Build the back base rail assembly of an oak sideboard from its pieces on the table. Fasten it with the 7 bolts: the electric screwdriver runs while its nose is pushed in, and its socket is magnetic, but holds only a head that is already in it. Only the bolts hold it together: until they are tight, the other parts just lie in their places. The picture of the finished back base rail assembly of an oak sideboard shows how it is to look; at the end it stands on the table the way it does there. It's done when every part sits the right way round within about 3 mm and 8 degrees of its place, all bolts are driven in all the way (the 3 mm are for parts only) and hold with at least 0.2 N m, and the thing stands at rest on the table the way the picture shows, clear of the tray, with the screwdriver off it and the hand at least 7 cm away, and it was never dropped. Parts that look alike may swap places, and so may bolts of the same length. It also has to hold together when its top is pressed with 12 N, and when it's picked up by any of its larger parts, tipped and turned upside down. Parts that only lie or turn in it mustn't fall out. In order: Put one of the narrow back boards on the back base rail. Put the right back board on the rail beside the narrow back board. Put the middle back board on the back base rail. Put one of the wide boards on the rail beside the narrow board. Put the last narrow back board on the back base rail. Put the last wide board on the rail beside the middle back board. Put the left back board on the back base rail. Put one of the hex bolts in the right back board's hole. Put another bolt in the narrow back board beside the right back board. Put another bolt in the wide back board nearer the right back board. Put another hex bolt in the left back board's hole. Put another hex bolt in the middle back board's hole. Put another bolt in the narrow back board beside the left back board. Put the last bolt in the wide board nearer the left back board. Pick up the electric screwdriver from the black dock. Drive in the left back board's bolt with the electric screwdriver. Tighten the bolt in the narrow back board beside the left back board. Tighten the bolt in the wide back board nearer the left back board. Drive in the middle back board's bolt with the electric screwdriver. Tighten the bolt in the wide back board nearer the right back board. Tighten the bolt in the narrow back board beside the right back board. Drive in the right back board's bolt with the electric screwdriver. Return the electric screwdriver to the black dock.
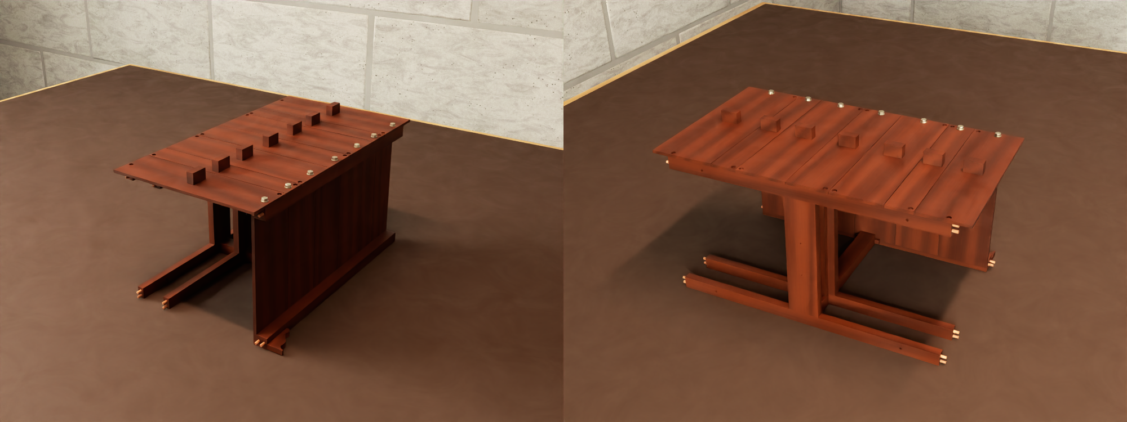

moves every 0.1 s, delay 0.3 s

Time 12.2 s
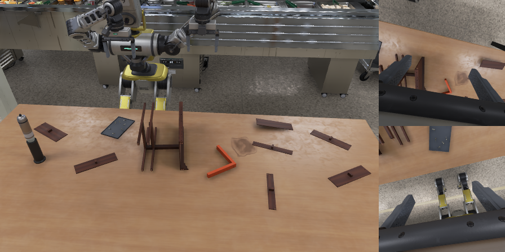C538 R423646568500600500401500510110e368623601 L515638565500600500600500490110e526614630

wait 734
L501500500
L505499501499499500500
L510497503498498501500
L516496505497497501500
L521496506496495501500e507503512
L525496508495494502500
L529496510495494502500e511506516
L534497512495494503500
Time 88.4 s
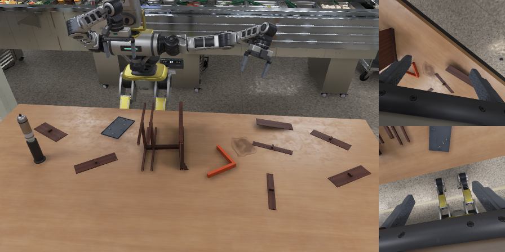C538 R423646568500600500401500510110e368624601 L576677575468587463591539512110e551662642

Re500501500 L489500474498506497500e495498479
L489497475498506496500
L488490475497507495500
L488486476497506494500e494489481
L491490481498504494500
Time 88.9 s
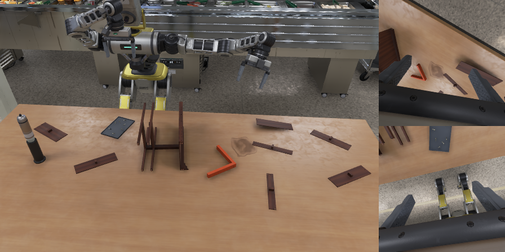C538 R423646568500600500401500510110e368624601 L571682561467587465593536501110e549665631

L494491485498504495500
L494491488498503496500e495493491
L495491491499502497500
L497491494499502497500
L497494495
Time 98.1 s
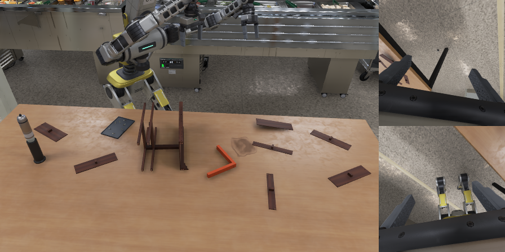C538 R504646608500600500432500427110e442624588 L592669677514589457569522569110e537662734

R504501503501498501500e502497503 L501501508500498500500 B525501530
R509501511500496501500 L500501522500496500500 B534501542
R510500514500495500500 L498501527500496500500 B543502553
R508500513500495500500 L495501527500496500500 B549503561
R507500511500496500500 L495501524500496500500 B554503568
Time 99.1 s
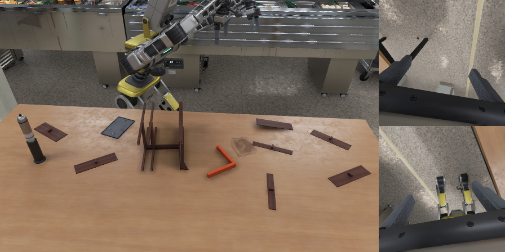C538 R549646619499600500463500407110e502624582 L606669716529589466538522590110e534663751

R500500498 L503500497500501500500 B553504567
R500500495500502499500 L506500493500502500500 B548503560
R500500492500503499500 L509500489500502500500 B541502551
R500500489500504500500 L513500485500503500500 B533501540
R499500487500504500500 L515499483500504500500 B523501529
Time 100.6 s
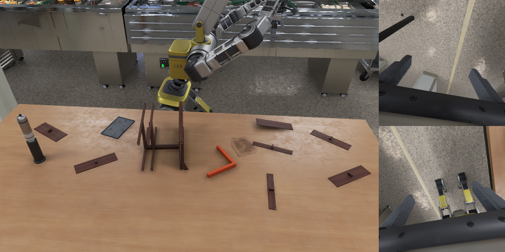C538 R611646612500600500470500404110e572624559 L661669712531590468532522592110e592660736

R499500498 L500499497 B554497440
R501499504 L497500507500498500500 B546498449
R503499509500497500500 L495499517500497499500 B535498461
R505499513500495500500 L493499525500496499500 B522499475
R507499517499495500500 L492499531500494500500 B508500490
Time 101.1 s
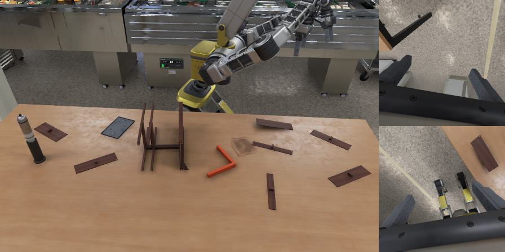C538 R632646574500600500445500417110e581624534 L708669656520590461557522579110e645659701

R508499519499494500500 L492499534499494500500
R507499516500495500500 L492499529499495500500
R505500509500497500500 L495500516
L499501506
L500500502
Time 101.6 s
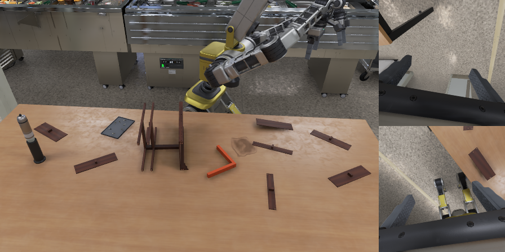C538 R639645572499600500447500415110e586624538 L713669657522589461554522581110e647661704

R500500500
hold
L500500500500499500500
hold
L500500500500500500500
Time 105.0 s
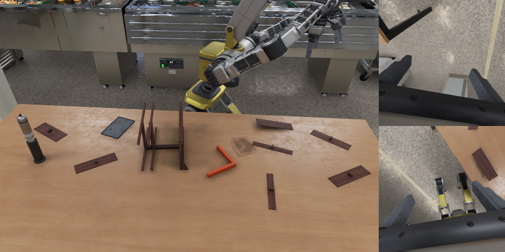C538 R640646573499600500449499414101e587624538 L712669660522590461552522582110e646661704

R486514469500497500488e475493470
R483518462500497500500e472497465
R481519458500497500488
R479519456500497500500e473511462
R479519455500497500488
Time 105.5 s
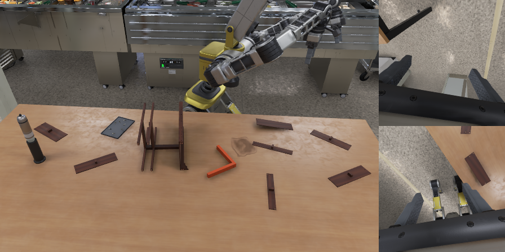C538 R634652560500600499452499412075e577622524 L712669659522590461552522582110e646661704

R478519456500496500500
R478520457500496501488
R478520457500497501500e470516475
R478520457500497500488
R478519458500496500500
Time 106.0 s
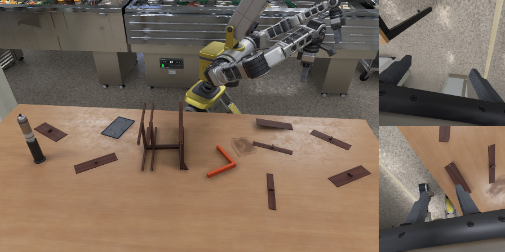C538 R623663536500600500458500409039e561631505 L712669659522590461552522582110e646661704

R478520458500496501497
R479521457499497501500
R480522457499497500500e471517488
R481521456500497500500
R481520455500497500500
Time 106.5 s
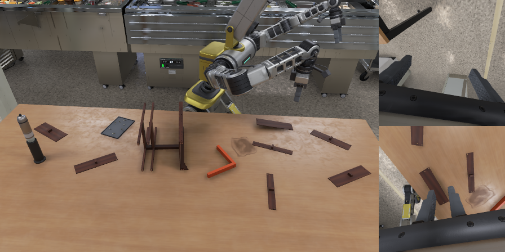C538 R611674512499600500464500407024e545641494 L712669659522590461552522582110e646661704

R479520456500497500500
R479520458499497500500
R480520459499496500500
R481520459500496500500e482509499
R480520457500497500500
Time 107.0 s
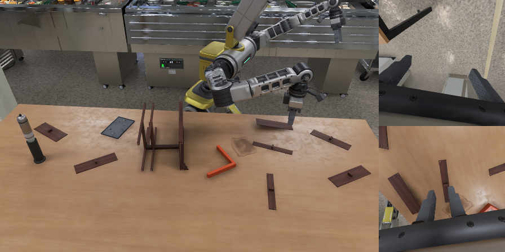C538 R600686488500600500470500405024e531651490 L712669659522590461552522582110e646661704

R479520456499497500500
R479520457499497500500
R480519457500497500500
R480519456500496500500
R480520456499496500500
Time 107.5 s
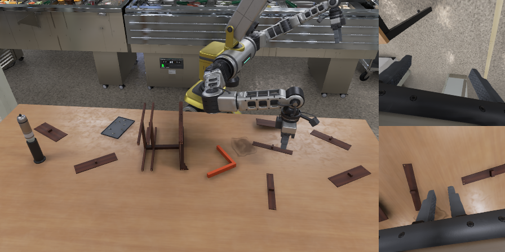C538 R589697465500600500476500403024e523656489 L712669659522590461552522582110e646661704

R481520458499497500500
R483518463499497500500e508501499
R487517471
R492514480499499500500
R496512490
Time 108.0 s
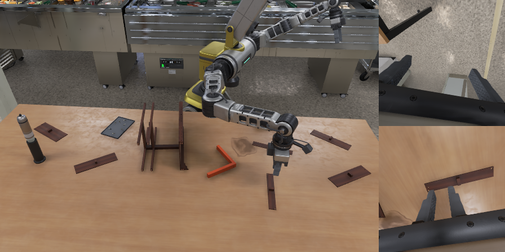C538 R578708442500600501482501402024e524659488 L712669659522590462552522582110e646662704

R499508497
R499505499
R500503500
hold
hold
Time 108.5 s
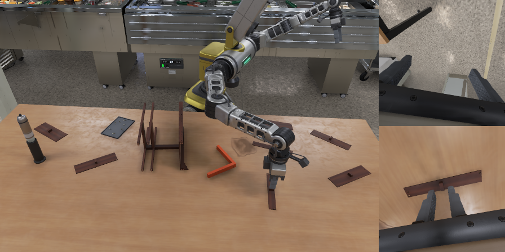C538 R576714436500600500483500401024e526661488 L712669659522590461552522582110e646662704

hold
hold
hold
R500500500500499500500
hold
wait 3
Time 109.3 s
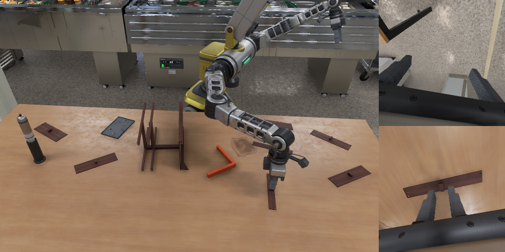C538 R576714436500600500484500401024e526661488 L712669659522590462552522582110e646662704

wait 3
R500501500
R500504500
R501509500
R502513500500500499500
R502514500
R500511500
R500507500
hold
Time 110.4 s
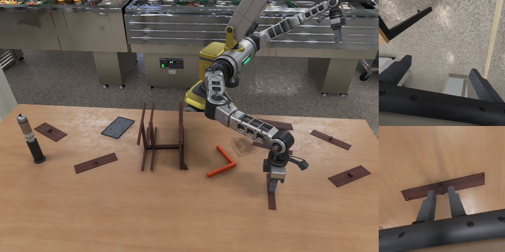C538 R577718436500600500484500401024e526663488 L712669659522590462552522582110e646662704

hold
R500499500500500500476
hold
R500500500
hold
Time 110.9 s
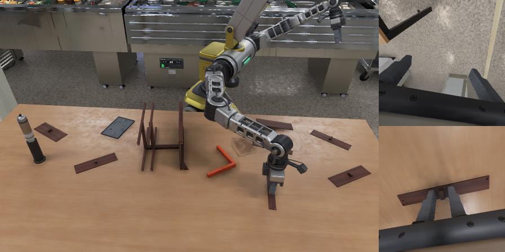C538 R577721436501600500484500401024e526663488 L712669659522590461552522582110e646662704

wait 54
R500499500
R500492500
R501483500
R502478500499502499500
R504476501498504499500
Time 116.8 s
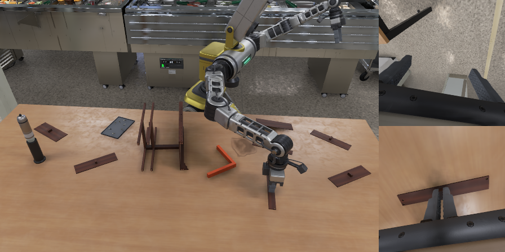C538 R576720436500600500484500401007e526663488 L712669659522590462552522582110e646662704

R508471501497507498500
R514466501495510497500
R518461502494512495500e502485502
R520458502493514494500
R521456501493515493500
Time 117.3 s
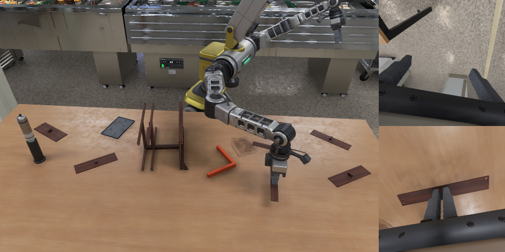C538 R579706436503600496476497403007e526659488 L712669659522590462552522582110e646662704

R522456501493515493500
R521455501493515493500
R522455502494515492500
R521455502494515491500
R519456502494514492500e513480506
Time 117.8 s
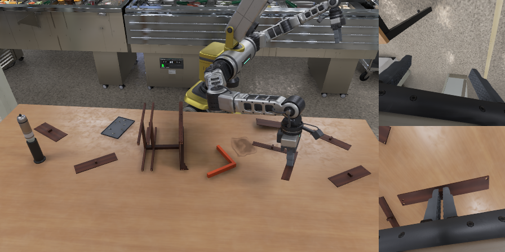C538 R591683437512597481450489414007e530650490 L712669659522590462552522582110e646662704

R517461503495512493500
R515468504496510493500
R511478503497507495500
R506486501498504497500
R503494500499502499500
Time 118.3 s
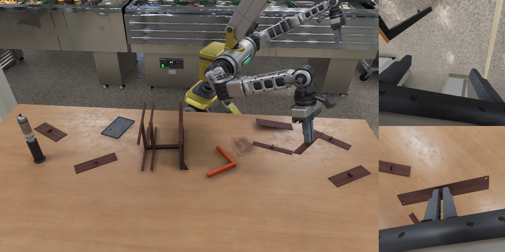C538 R601660439519592467428491431007e537641493 L712669660522590461552522582110e646662704

hold
hold
hold
hold
hold
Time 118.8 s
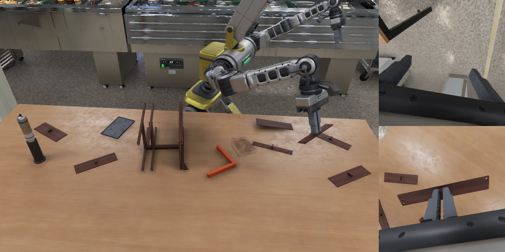C538 R604655439521591464424492435007e539640494 L712669659522590462552522582110e646662704

R497500499 L501500498500501500500 B500500494
R490500497500502500500 L502500491500502500500 B499500483
R479500494500504499500 L504500480500503500500 B498500470
R471500493500504499500 L505499473500504500500 B497500459
R468500493501505500500 L504500471500505500500 B497500449
R470500495501505500500 L502500472500505500500 B497500440
R473500498500504500500 L501500475500504500500 B497500433
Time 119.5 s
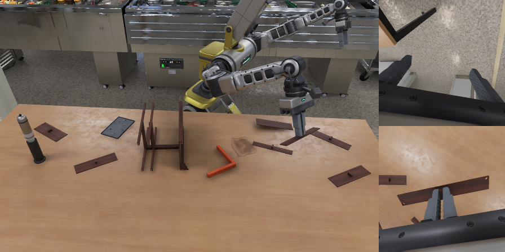C538 R580655434517591461416492446007e522641495 L716669639517590459562523575110e655661691

R476500500500504500500 L499500479500503499500 B496500428
R481500501500503501500 L499500484500503499500 B496501425
R487500502500502501500 L498500488 B496501424
R493500502 L499500493500501500500 B496500425
R498500500 L499500499 B496500428
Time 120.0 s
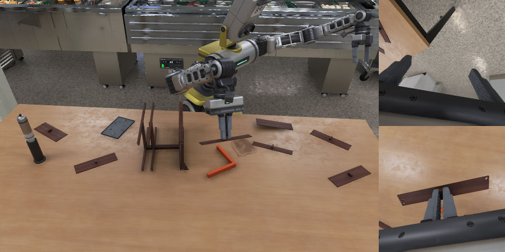C538 R517655435503591458403492476007e482644509 L712669584503590456584522550110e671660654

R503500499 L501499504 B496500433
R511499497500499500500e504495499 L504500509500498500500 B497500440
R516499494500497500500 L507500514500497500500 B497500449
R520500491500496500500 L509500517500497500500 B498500458
R523500489500496500500 L511501521500496500500 B498500469
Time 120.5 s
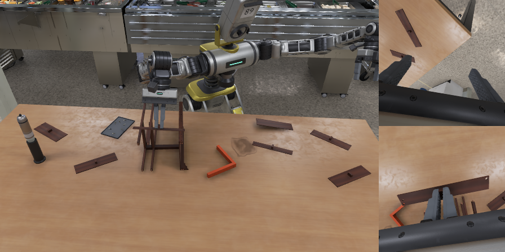C538 R469655451492591459400492503007e455644532 L696669544491590457594522526110e675660622

R527500487500496500500 L513501523500495500500 B499500481
R530500486500495500500 L515500526500495500500
R529500486499495500500 L515500526500495500500
R523500489499496500500 L511500520500496500500
R513499494500498500500 L506499512
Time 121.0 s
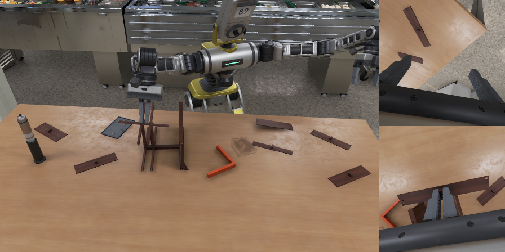C538 R465655454491591459400492505007e453641537 L694669541490590457594522524110e676661619

hold
R501500499 L500500501
hold
hold
hold
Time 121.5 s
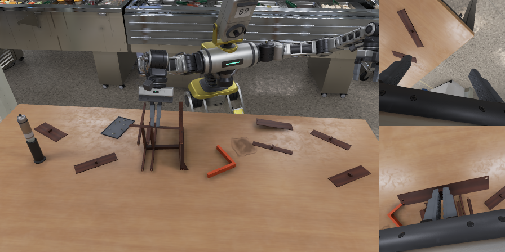C538 R472655451492591459400492501007e458640534 L698669547492590456594522528110e677662624

hold
R500500500
R500499500 L500499500
R500495500 L500495500e500495500
R500489500e500488500 L500489500e500488500
R500482500e499482500 L500482500e500482501
R500477500e499477500 L500476500e500476501
R500472500e499472500 L500472500e500472501
R500469500e499468500 L500469500e500469501
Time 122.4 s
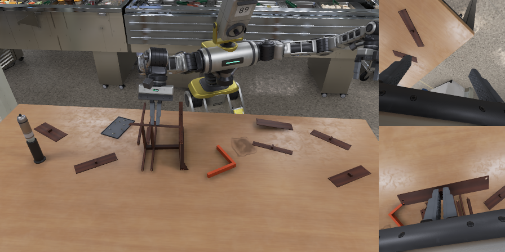C538 R472651451492591459400492501007e458635534 L698665547492590457594522528110e677657624

R500467500e498467499 L500468500e500467500
R500467500e496466498 L500467500e501467501
R500469500e494467498 L500469500e501469501
R500472499e492470497 L500472500e502472501
R500476499e491474496 L500477500e503477501
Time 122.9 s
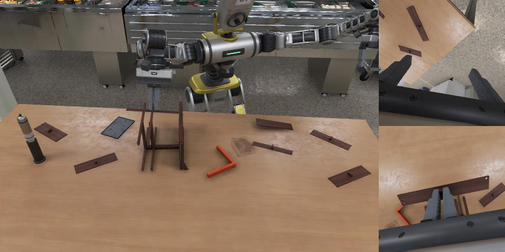C538 R472635451493591458400492501007e460618534 L698649547492590457594522528110e676640624

R501482499e489480495 L500482500e503483501
R500489499e489487496 L500489500
Re491493496 Le502496501
hold
hold
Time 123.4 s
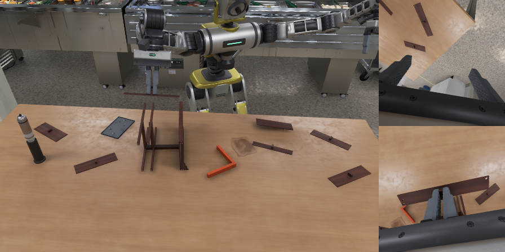C538 R472622451493591458400492501007e460607534 L697636547492590456594522528110e676628624

hold
hold
hold
hold
hold
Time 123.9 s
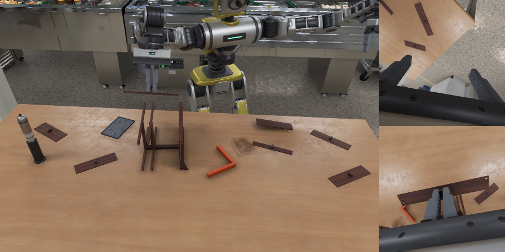C538 R472621451492591459400492501007e458606534 L698636547492590456594522528110e677628624

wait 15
R500502502 L498502500500501500475
R500506504502500500500 L494504500500503499500
R500513507504500499500 L487509499501507497460
R501522510506500499500 L478515497502511495480
R500531514507500499500 L469521496502515494500
R501538519509499498500 L462526496503519493500
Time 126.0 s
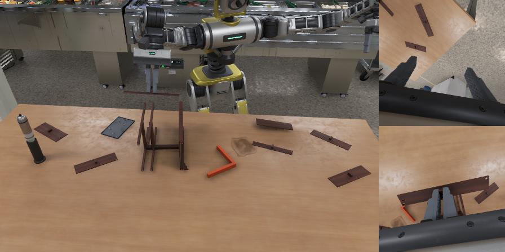C538 R472623452493592461400492501007e457608534 L696637547492590457595521525071e677629625

R501542521511499497500 L459528496503521493500
R500543520511500498500 L457529495503521493500
R500543520511500498500e488513505 L456529495503521493500
R501543520511500498500 L457530496503522494500
R502542520511500497500 L458530496503523494500
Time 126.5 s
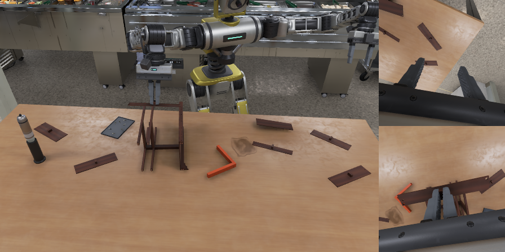C538 R472642461496597476400495499007e449617537 L677650545490593465599508493065e677633628

R503540519511499498500 L458529495503522494500
R502536516509499498500 L457528495503522495500
R500533512506500499500 L458528496503522496500
R500527508504500499500 L458529496502522496500
R500521505 L456531496502523496500
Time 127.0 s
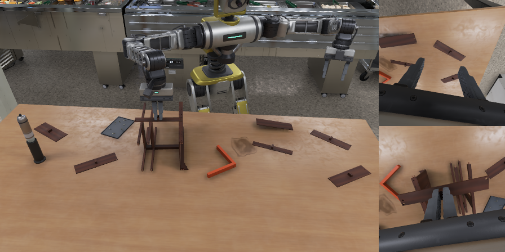C538 R473665471499600496400499498007e444624539 L653666542489596475588497453065e677636621

R500514502 L456531496502523497500
R500509500 L457530497503522497500e492510470
Re500498500 L458528497503522497500
R500502499 L458528496502523498500
L458528496502523499500
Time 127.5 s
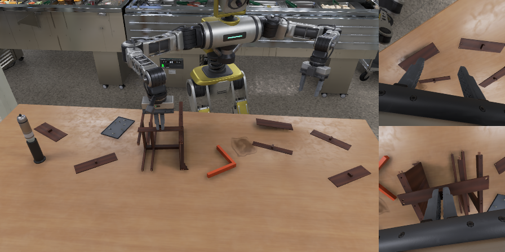C538 R473677475500600501400500498007e443628540 L629683539487598484560495420065e674642606

L458529496502523499500
R500499500 L459528495502522499500
L460528495502521500500
L465526495501519500500
L472523497501515500500
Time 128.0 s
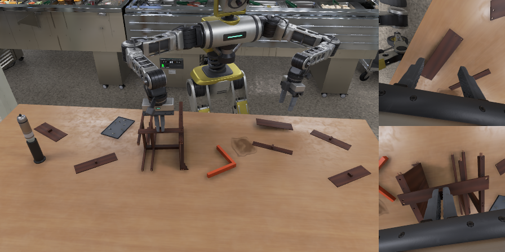C538 R473678474500600501400500498007e443627540 L606699537487599495520497402065e664650588

L481518499501510500500
L489513499500505500500
L495508499
L499504500
L500502500
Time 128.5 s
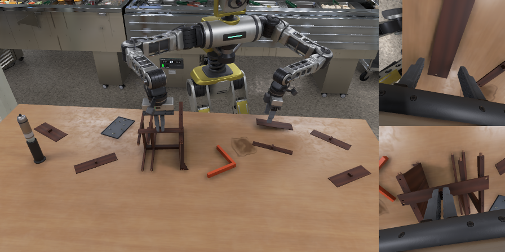C538 R473678475500600501400500498007e443627540 L591711535486599501492500400065e655656579

hold
hold
hold
hold
hold
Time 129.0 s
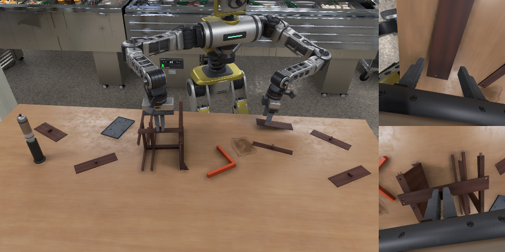C538 R473678475500600501400500498007e443627540 L590713535486599501492500400065e655657579

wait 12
R500502501
R500504501
R500506501
R500506500
R500506500
R499506500
R499506501
R500505501
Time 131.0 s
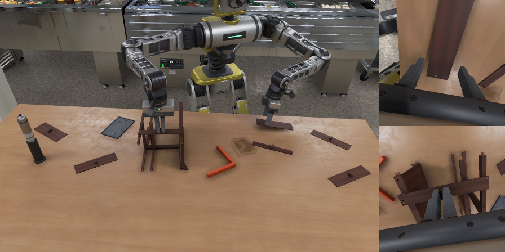C538 R473680475500600501400500498007e443628540 L590713535486599501492500400065e655657579

R500503500
R500503500500500500500
hold
hold
hold
hold
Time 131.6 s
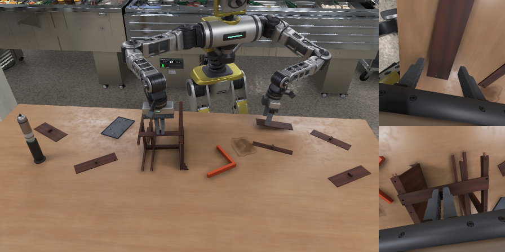C538 R473682475500600500400500497007e442628540 L590713535486599501492500400065e655657579

hold
hold
hold
hold
hold
hold
hold
hold
hold
hold
hold
R500501500
R500499500
hold
R500500500
R500501500
R500502500
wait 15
R500500500
R500499500
hold
R500500500
R501502500
R501503500
hold
hold
hold
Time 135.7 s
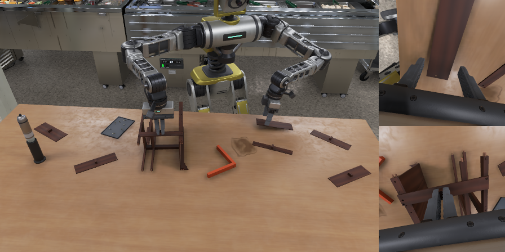C538 R473682475500600500400500498007e442628540 L590713535486599501492500400065e655657579

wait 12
R500501501
R500500501
R500499500
hold
R501500500
R501502500
R500502500
R500502500
hold
hold
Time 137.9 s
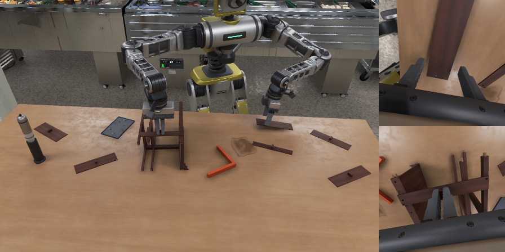C538 R473682475500600500400500498007e442628540 L590713535486599501492500400065e655657579

hold
hold
hold
hold
hold
hold
hold
hold
hold
hold
hold
hold
R500500501
R500499501
hold
R500500500
R500502500
hold
R500502500
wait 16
R500501500
R500500500
hold
hold
R499501500
hold
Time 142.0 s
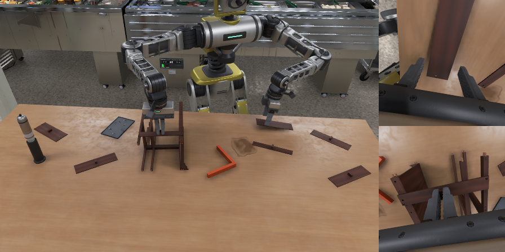C538 R473682475500600500400500497007e442628540 L590713535486599501492500400065e655657579

R499502501
hold
hold
hold
hold
hold
hold
R500501501
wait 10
R500500501
R500499501
hold
hold
hold
R501501500
R501502500
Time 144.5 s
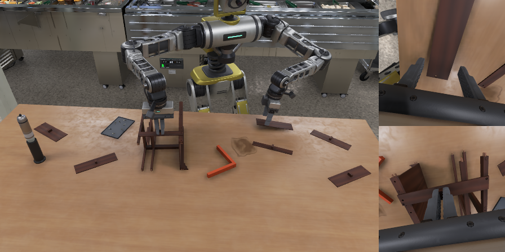C538 R473682475500600500400500498007e442628541 L590713535486599501492500400065e655657579

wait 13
R500500500
R500499500
R500499500500501500500
R500500500
R500502500
hold
R500502500
hold
hold
